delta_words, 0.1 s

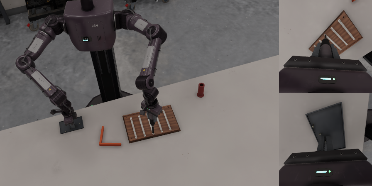R -528 1548 1128, 2 100 -1, -8 1 100, 6. L -26 1393 1042, 0 100 -1, -79 0 62, 32. Base. Camera 2324, -5 75 66, 100 7 0

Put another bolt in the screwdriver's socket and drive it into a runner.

R right 0 open 4 L down 2 tipaway 0 close 32 B500500500
